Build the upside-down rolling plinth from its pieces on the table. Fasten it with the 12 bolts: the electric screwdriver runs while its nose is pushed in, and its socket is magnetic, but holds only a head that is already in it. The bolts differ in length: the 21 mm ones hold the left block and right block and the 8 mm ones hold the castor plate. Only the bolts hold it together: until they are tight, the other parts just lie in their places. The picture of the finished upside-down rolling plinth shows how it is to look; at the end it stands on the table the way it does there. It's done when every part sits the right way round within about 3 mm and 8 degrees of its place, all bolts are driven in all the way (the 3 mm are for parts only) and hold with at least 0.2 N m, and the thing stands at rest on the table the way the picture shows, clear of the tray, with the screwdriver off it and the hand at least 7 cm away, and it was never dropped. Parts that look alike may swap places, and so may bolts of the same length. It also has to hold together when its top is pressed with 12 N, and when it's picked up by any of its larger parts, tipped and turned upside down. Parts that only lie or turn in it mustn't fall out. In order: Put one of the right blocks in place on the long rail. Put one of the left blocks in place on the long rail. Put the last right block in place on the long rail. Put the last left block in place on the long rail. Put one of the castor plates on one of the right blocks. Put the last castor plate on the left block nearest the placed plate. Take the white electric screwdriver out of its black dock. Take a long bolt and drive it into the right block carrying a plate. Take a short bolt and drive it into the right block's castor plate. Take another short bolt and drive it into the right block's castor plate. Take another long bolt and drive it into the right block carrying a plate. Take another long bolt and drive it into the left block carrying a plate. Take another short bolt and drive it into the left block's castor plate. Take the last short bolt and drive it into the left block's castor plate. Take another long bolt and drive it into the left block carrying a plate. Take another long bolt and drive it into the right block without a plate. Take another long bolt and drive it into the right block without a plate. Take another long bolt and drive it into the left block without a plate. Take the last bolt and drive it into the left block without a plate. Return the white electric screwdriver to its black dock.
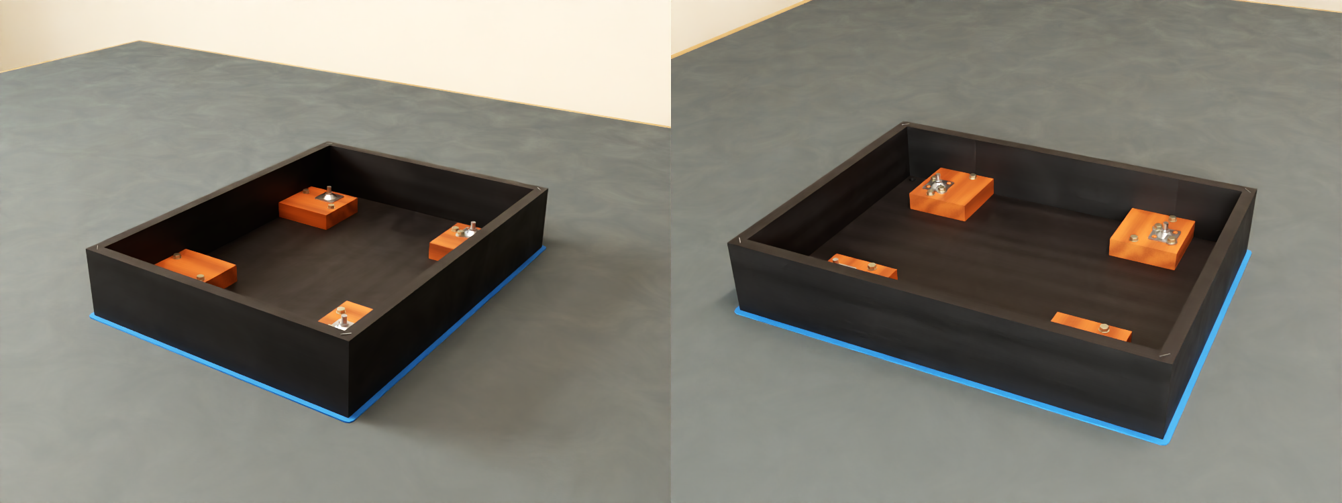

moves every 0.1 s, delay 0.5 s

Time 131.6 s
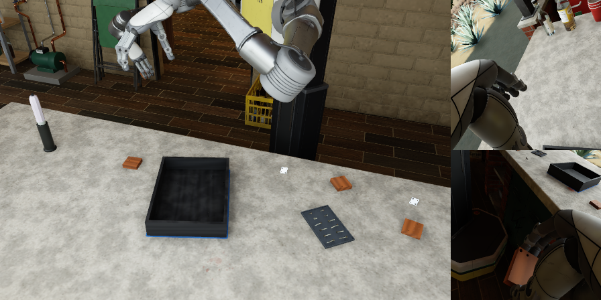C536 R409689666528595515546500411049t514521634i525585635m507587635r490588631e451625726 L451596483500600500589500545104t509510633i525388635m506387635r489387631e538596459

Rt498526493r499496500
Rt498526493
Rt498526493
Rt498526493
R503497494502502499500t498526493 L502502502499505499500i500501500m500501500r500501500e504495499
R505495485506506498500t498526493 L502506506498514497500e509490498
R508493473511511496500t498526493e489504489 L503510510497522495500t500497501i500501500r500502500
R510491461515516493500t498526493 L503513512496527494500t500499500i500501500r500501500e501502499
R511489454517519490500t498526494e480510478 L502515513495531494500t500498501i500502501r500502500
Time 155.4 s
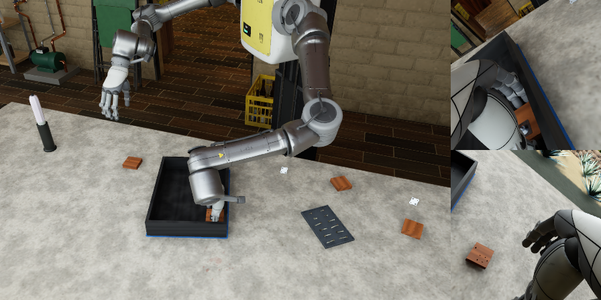C536 R409669543500600499468499405079t511504634i525598636m506599636r489599631e420625656 L494708452500600500497500400057t513486634i525413635m506412636r489412631e563632464

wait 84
R499497500 L501496501
R493491496 L501487501
R487484491 L501476501500499500500
R480475486 L500468501
R474470482 L496467504501496500500i500499500r500499500
R470465480 L487472512500486500500e504488496
R470464479 L478481520500477500500m500499500
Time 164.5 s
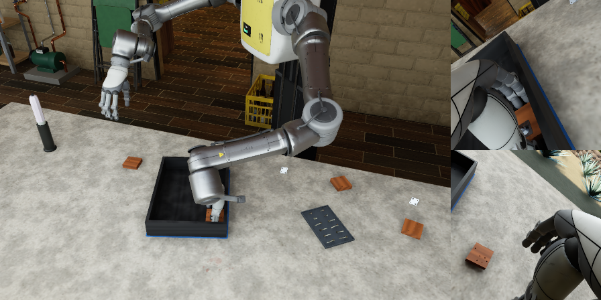C536 R408668542500600500468499405079t511504634i525598636m506599636r489599631e419624654 L494706452500600500497500400057t513486634i525413635m506412636r489412631e564631464

R470463479 L474489525500471500500
R471464478 L472495528501468501500t500501500i500499500r500499500
R472466478 L472497528501468501500m500499500
R475469481 L472498528500468501500t500502500i500498500m500499500r500498500
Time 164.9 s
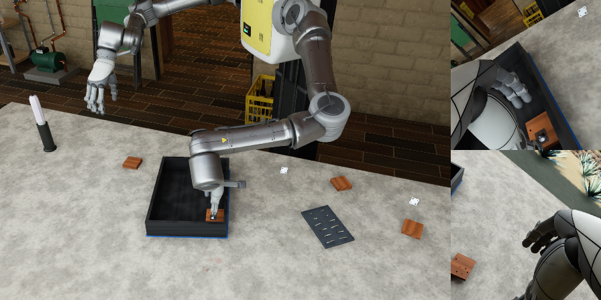C536 R398656534500600500468500405079t511504634i525598636m506599636r489599631e417614645 L491693454500600500507500400057t513486634i525412635m506412636r489412631e567625461

R480476486 L471499529499468501500i500499500
R486482491 L470499530500467501500i500499500m500499500
R493491497 L469498529500467502500m500499500
L469498528500468502500t500501500i500499500m500498500r500499500
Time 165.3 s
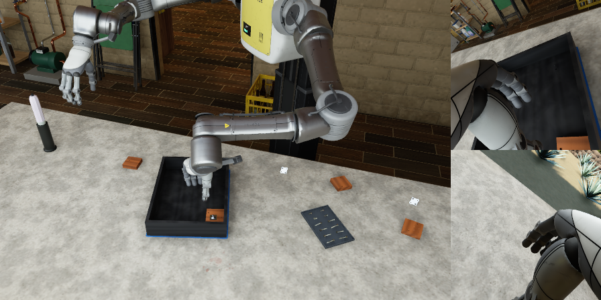C536 R385641524500600500468500405079t511504634i525598636m506599636r489599631e418602632 L480690465501600500549500413059t513487634i525412635m506412635r489411631e572626462

L468498529500468501500m500499500
L468498529499468501500t500502500i500498500m500499500r500499500
L469497529499468502500m500499500
L470497529499468502500r500499500
